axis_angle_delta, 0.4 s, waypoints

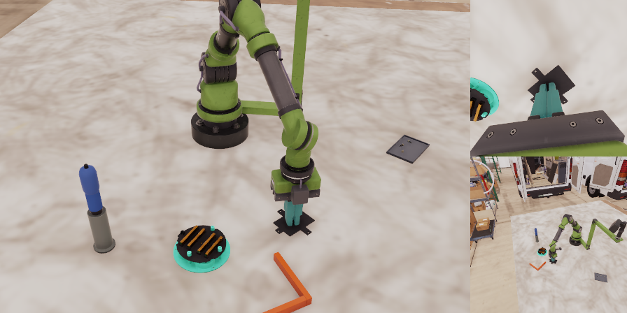R 398 226 55, 0 0 -100, -29 96 0, 5. Camera 1184 208 787, -80 -11 -59, -13 99 0

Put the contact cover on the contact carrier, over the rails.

position: 2.9 -6.9 0.8; rotation: -0.01 0.00 1.00 41.0; gripper: 0.0
